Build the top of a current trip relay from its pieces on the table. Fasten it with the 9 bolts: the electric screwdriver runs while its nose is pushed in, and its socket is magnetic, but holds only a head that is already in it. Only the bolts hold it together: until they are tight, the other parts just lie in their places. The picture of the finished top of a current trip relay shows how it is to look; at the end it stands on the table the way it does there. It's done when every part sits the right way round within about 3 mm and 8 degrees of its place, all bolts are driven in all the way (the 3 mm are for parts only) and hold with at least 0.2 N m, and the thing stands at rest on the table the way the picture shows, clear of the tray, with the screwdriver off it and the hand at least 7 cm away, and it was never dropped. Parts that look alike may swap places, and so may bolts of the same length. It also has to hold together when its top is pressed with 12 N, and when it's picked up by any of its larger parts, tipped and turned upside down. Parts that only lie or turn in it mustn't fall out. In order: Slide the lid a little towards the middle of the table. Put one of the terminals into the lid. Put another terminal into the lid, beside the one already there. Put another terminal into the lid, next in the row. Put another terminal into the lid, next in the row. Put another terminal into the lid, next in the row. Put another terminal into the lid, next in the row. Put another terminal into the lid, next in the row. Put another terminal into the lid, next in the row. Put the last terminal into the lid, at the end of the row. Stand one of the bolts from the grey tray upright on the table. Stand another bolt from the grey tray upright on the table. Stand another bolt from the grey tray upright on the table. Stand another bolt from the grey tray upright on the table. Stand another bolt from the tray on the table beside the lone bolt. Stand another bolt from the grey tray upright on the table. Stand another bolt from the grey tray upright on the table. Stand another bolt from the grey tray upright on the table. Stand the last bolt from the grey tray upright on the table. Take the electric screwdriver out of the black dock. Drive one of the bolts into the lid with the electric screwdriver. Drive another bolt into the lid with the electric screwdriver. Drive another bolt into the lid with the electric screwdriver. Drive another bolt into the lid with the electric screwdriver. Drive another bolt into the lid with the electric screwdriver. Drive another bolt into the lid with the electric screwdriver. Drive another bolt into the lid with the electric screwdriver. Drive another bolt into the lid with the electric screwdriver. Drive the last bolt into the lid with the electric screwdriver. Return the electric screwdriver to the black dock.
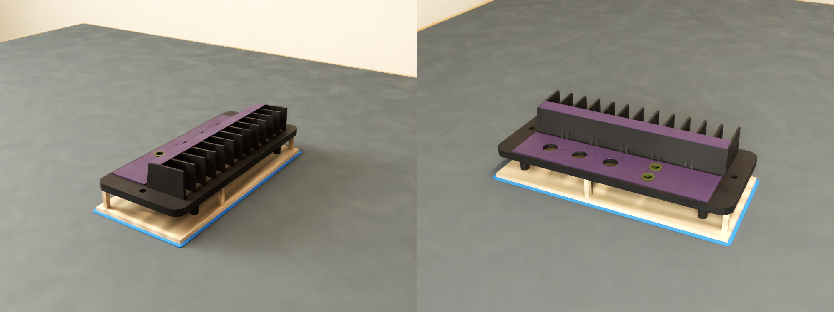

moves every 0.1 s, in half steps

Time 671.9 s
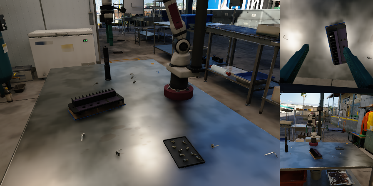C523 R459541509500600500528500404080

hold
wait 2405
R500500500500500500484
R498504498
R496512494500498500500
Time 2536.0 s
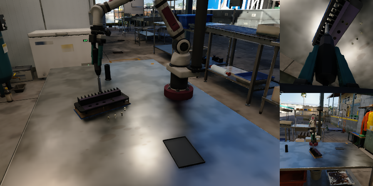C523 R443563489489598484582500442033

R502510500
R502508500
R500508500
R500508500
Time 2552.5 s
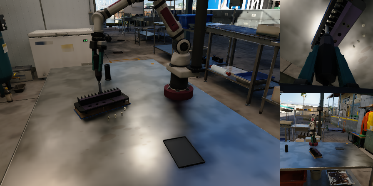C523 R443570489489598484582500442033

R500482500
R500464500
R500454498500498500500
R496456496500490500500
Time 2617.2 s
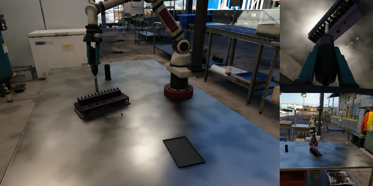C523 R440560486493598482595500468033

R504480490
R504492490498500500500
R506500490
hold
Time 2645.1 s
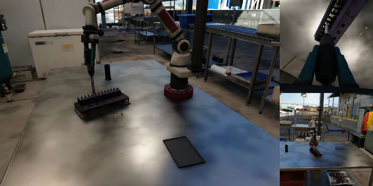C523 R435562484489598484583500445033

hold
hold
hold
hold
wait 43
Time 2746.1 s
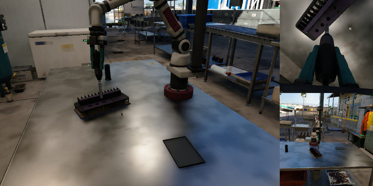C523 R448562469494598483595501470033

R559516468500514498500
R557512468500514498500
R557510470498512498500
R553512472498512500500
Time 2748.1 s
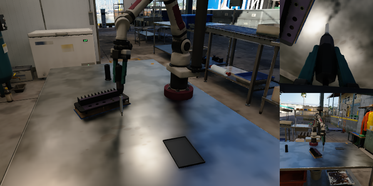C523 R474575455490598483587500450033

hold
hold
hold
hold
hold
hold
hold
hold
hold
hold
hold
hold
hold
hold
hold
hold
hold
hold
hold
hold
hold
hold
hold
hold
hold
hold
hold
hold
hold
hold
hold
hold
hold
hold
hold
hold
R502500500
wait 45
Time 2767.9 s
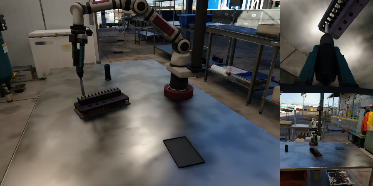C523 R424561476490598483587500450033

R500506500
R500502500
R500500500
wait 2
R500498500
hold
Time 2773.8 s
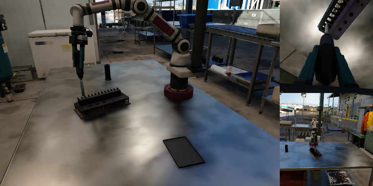C523 R424562476490598483587500450033

hold
hold
hold
hold
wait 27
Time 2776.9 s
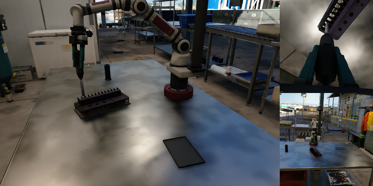C523 R424562476490598483587500450033

hold
hold
hold
hold
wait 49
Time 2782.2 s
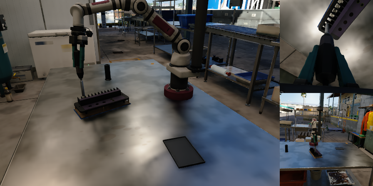C523 R424562476490598483587500450033

hold
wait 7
R500498500
R500500500
R500502500
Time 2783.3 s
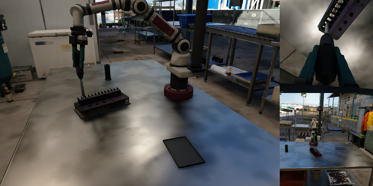C523 R424562476490598483587500450033

R500506500
R500508500
R500510500
R500510500
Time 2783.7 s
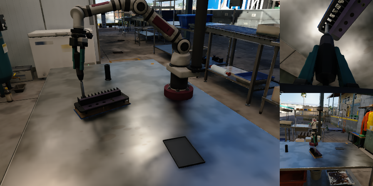C523 R424565476490598483587500450033

R500510500
R500508500
R502504500
R500504500
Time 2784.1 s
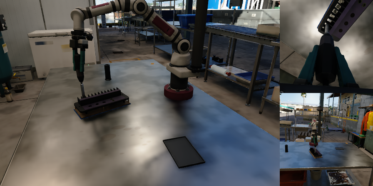C523 R424566476490598483587500450033

R500504500
R500504502
hold
R500500502
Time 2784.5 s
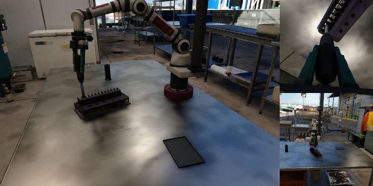C523 R424568476490598483587500450033

R500502500
R500502500
R500502500
R500502500
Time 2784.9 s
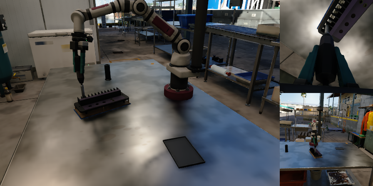C523 R424569476490598483587500450033

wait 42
R500500500
hold
R500502500
R500504500
R500506502
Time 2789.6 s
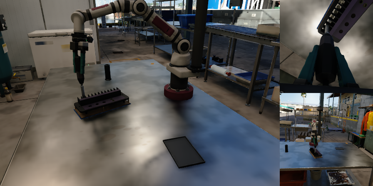C523 R424569476490598483587500450033

R500508502
hold
R500506500
hold
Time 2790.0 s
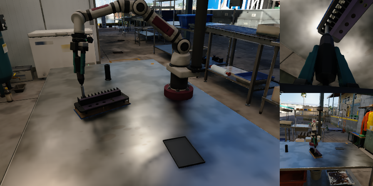C523 R424569476490598482587500450033

R500506500
R500508500
hold
hold
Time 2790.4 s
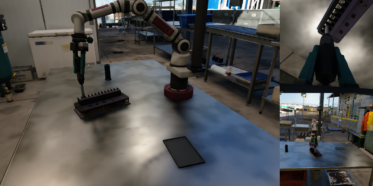C523 R424570476490598482587500450033

hold
R500506502
hold
R500506500
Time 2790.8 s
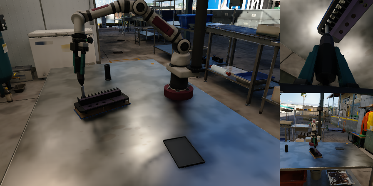C523 R424570476490598482587500450033

R502508500
hold
R500506500
hold
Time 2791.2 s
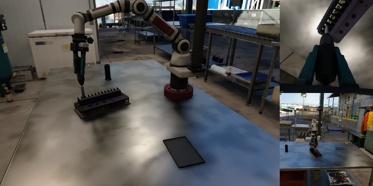C523 R424570476490598483587500450033

hold
R500506500
hold
R500506500
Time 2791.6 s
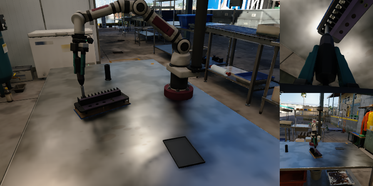C523 R424570476490598483587500450033

hold
R500506500
hold
R500506500
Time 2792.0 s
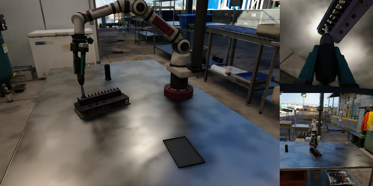C523 R424570476490598483587500450033

hold
R500506500
R500508500
hold
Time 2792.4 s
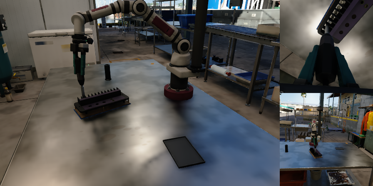C523 R424571476490598483587500450033

hold
hold
hold
hold
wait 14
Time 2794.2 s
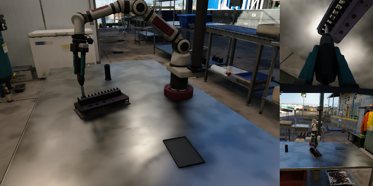C523 R424571476490598483587500450033

hold
hold
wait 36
R500504500
R500502500
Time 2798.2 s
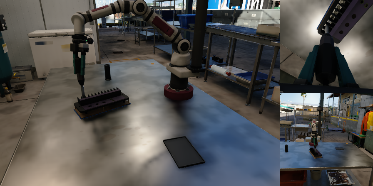C523 R424571476490598483587500450033

R500496500
R500488500
R500478500
R502460500
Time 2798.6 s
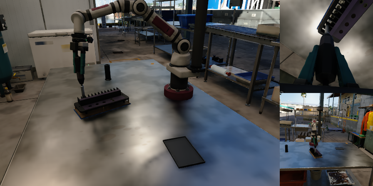C523 R424568476490598483587500450033

R502458500500498500500
R500462500500492500500
R500472500500484500500
R500484500500474500500
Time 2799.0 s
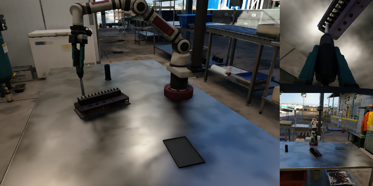C523 R424561476491598482589500455033

R500490500500468500500
R502492500500466500500
R502492500500466500500
R502492500500468500500
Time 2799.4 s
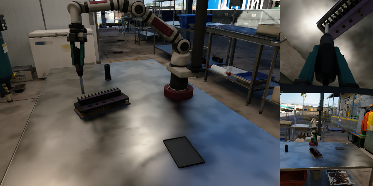C523 R424559476495598481597500476033

R500492498500472500500
R500494498500476500500
R500496498500482502500
R500498500500488502500
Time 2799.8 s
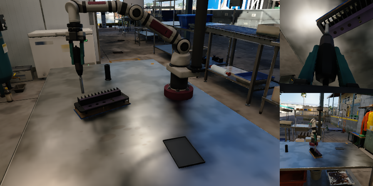C523 R424558476499598480600500495033

R500498500500494500500
R500498502
hold
hold
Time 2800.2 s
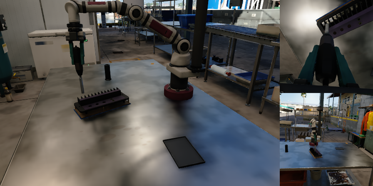C523 R424558476500598480600500499033

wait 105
R502496502
R502496508500502500500
R501498514500504500500
R501498516500506500500
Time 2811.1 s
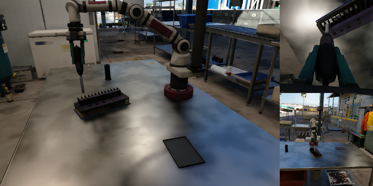C523 R425558478500598480600500498033

R501496524500510500500
R503494534500514500500
R506492546500516500500
R506490556500520500500
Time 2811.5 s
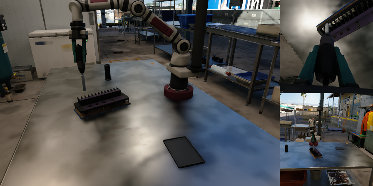C523 R425557485497598480599500488033

R507490566500526500500
R509490576502530498500
R509488582502532498500
R509488588502534500500
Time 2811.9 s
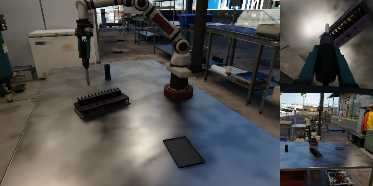C523 R427555500493598481595500468033

R510488594502536500500
R510488596500536498500
R508488594500536498500
R508488592502536500500
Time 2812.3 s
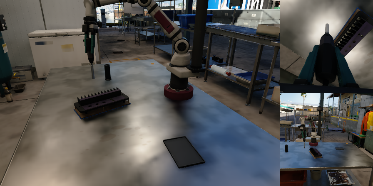C523 R429553520489598483583499444033

R506486592502536500500
R506486594502536500500
R508488594502536500500
R510488594502536500500
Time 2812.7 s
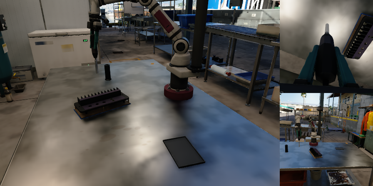C523 R430551540485598487565500424033

R512488594500536500500
R512486594500536500500
R510484594502536500500
R510488596502536500500
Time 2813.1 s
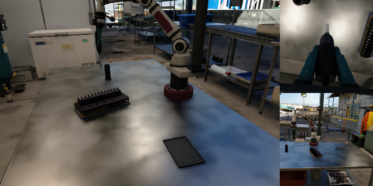C523 R432548560482598491542500409033

R510492594502534500500
R509492588502532500500
R509492578500530500500
R509492570500528500500
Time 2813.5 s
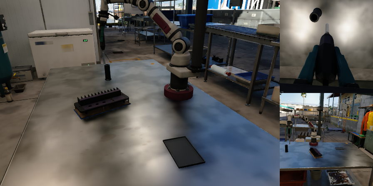C523 R434547579481598496519500402033

R506496560502522500500
R504500550502518500500
R501508538500514500500
R501514526500510500500
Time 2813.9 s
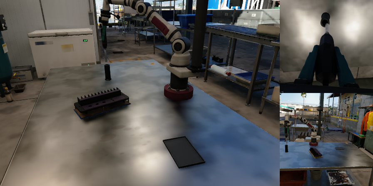C523 R435547589480598499505500400033

R501516514
R500516506
R500512502
R502508500
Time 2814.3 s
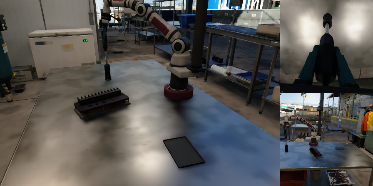C523 R435551592480598499502500400033

R502502498
hold
hold
R500498500
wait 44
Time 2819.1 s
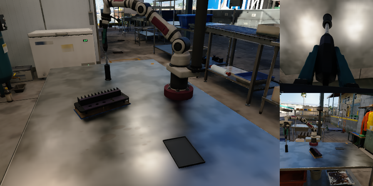C523 R436552592480598499502500400033

R500502500
R500506500500502502500
R500510500
R500516500
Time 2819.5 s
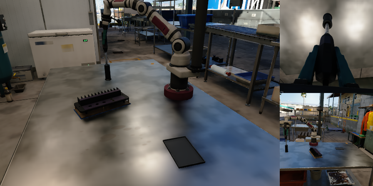C523 R435554592479598500501500400033

R500528498
R500536498
R502542498
R502548500
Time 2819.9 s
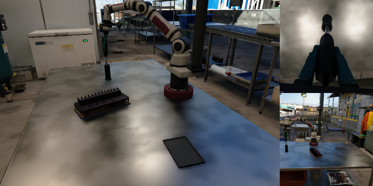C523 R435563592479598500502500400032

R502546500
R502542500
R502538500
R500534502
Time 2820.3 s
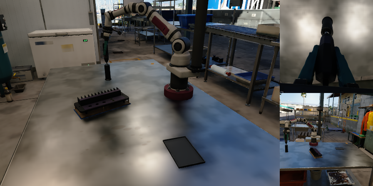C523 R436572592480598499501500400033

R500530500
R500520500
R500512500
R500508500
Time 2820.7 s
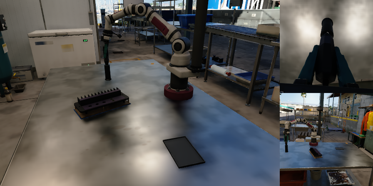C523 R436577592480598500501500400033

R500506500
R500506500
hold
hold
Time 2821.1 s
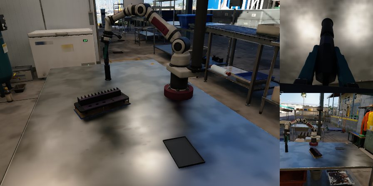C523 R435578592480598500501500400033

R500500500
hold
R500500500
R500500498
hold
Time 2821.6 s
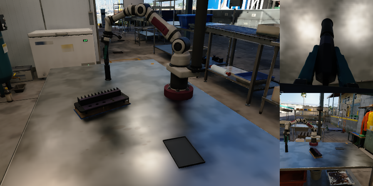C523 R436579592480598500501500400033

R500500500
R500500500
hold
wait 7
R500502500500500500519
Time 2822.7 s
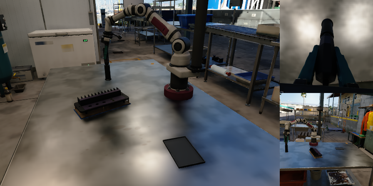C523 R436579592480598500501500400033

hold
hold
R500500500
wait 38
R502500500
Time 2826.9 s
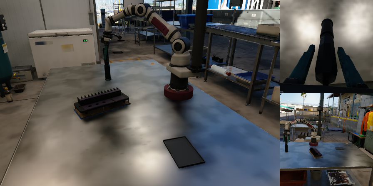C523 R436579592480598500501500400052

R506496500
R514492499
R526486499
R536482499
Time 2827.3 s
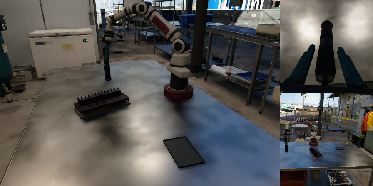C523 R439577592480598500501500400052

R542478500
R546476502
R544478502
R536482503
